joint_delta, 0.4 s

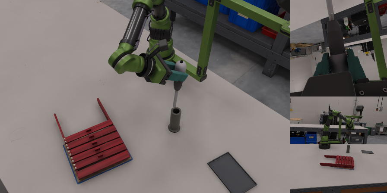R joints -33 25 -3 85 -12 145 -8, 211 296 298, -82 28 -50, -33 -94 0, 35. Camera 744 731 910, -45 -51 -73, -75 67 0

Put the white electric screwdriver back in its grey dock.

R473527467561576400518466
